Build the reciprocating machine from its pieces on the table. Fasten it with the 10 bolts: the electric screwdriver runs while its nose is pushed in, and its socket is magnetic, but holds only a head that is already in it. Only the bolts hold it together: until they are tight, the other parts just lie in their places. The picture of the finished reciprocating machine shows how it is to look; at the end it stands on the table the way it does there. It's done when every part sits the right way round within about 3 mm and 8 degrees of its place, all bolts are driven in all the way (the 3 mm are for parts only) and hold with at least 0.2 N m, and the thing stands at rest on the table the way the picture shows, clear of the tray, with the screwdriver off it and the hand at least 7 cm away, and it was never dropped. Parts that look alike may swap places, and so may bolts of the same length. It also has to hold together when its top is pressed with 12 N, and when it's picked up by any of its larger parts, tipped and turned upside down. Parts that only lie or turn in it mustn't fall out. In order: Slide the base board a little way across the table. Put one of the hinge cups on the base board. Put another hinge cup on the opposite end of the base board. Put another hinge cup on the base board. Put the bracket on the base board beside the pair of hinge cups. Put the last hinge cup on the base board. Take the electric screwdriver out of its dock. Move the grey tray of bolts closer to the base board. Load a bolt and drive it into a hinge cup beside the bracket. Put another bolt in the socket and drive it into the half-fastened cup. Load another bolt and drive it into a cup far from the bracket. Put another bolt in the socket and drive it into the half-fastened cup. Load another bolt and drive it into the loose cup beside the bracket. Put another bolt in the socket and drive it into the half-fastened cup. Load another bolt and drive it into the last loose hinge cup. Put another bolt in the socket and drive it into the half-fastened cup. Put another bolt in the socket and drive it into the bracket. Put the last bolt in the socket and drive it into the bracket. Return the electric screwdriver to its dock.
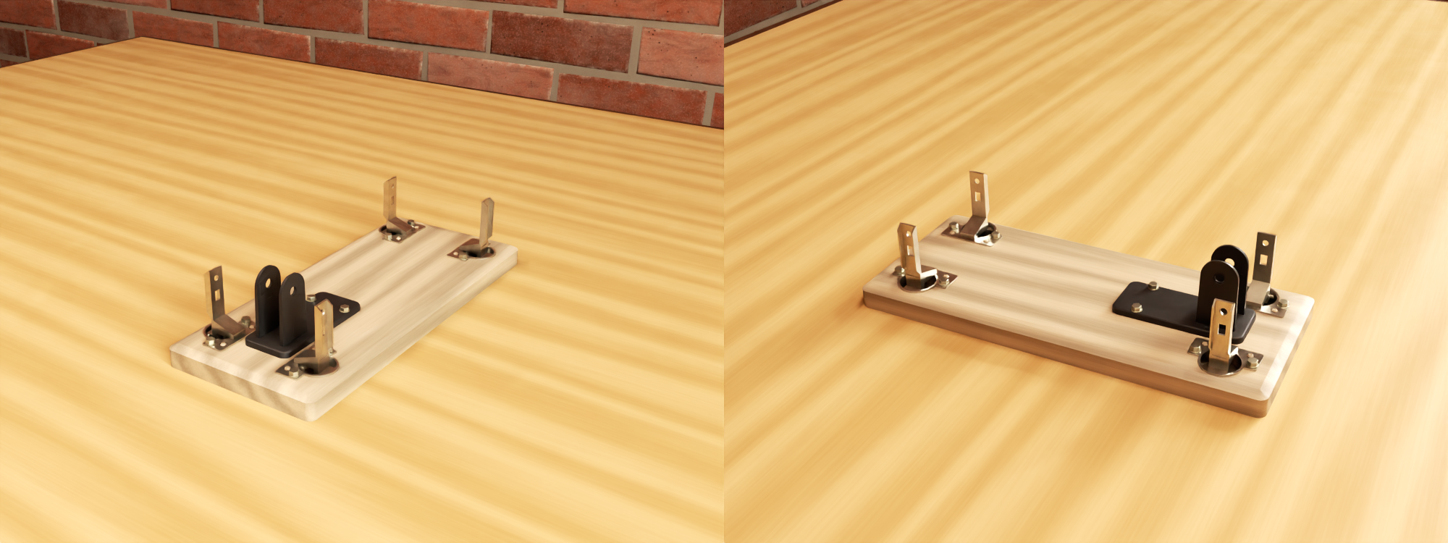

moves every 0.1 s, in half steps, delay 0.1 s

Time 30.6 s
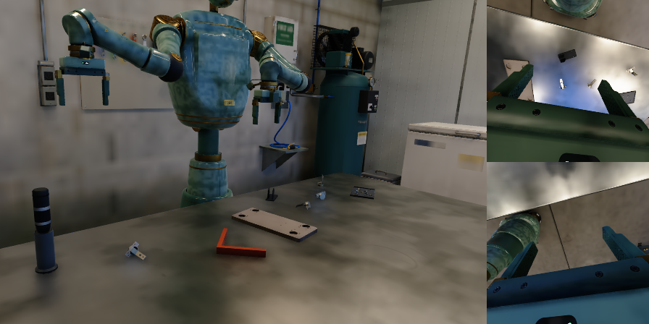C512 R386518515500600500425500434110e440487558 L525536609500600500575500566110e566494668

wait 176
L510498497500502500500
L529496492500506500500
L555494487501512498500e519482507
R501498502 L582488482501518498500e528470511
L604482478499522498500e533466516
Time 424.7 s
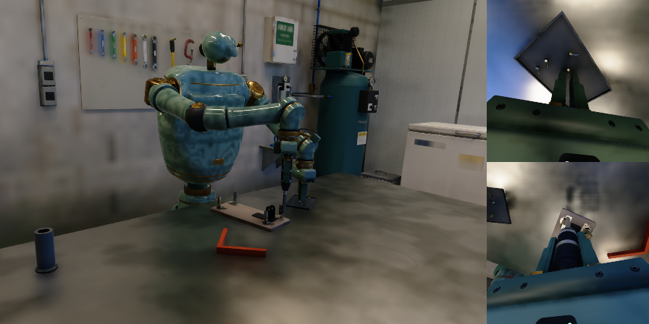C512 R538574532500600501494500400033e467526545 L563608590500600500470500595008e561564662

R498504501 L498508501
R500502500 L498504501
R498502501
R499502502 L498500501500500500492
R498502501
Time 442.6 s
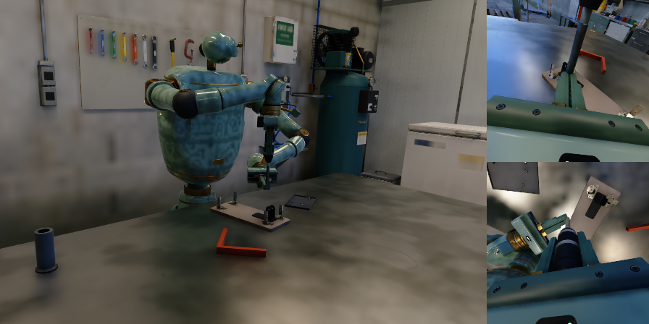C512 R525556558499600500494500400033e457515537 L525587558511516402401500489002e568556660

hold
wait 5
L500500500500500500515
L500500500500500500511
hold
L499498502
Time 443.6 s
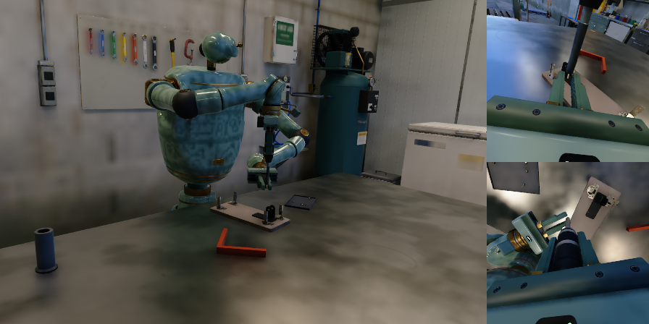C512 R525556558500600500494500400033e457515537 L525587558511516402401500489012e568556660

hold
R501490502
R500484500
R501478496 L498498509
R503478489 L498498517502500501503e508492508
R507486473 L505498526509500504500
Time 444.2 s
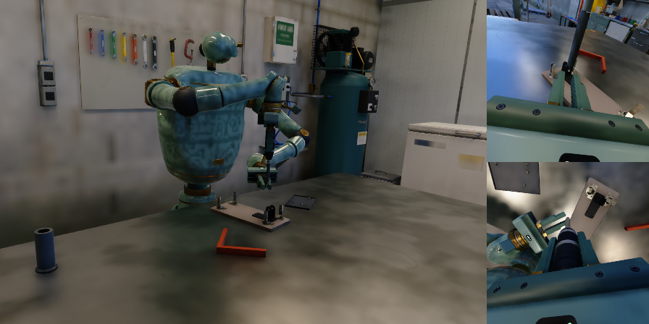C512 R525553557500600501494501400033e458513537 L525587559511517402401500489012e568556661

R511498456 L513500532518500506494
R515514440 L522506536532498510500
R517526433 L530512535543496513500
R516540442e508540508 L537516536550494516500
R513548455 L539518537557494518500
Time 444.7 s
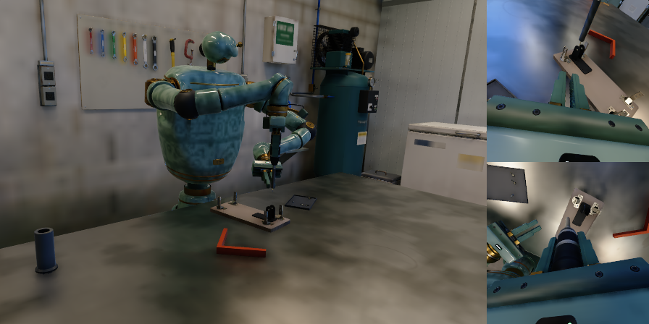C512 R530558541499600501494501400033e459518538 L532589569510548413401494485009e577545665

R509550473 L539518539560494517500e532412481
R505544488 L539516539560492515500
R499534498 L539514539560490515503
R498520501 L539512537562488514503
R498508501 L539510537561488513496
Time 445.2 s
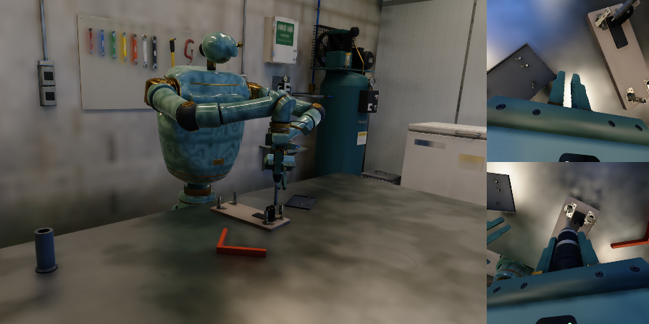C512 R531569538500600500494500400033e460525540 L542594579506585447404490474012e583528661

L539510537561488511500
L537514536555488510500
L531516529546490508500
L520522521533494506500
L511526511521496503500
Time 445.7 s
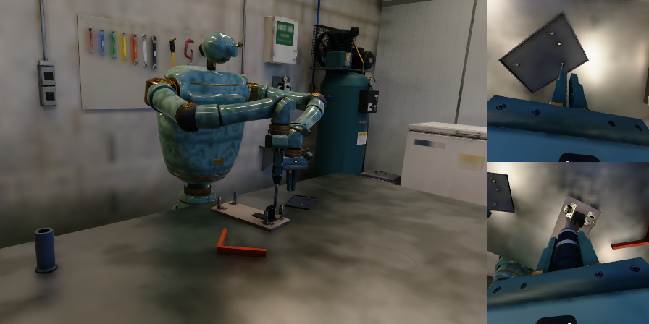C512 R531570538500600500494500400033e460526540 L552598588500600493408497461006e581516653

L506526507
L502520501504500499500
hold
hold
hold
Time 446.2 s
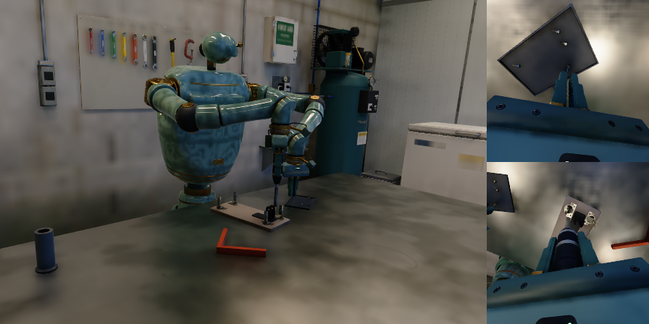C512 R531569537500600500494500400033e460526540 L553603589499600501408500460006e579519649

L499500502
hold
hold
L500498500
hold
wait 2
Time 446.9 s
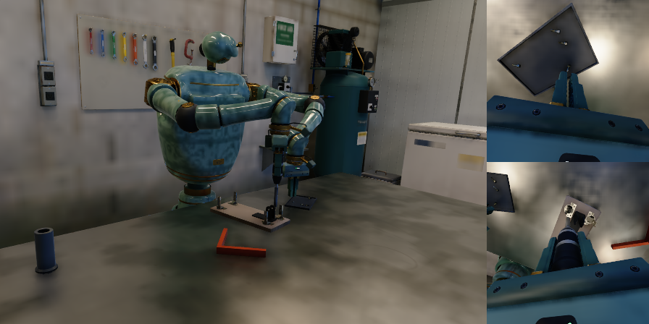C512 R531569537500600500494500400033e460526540 L553604589499600500408500460006e579519649

hold
hold
hold
hold
hold
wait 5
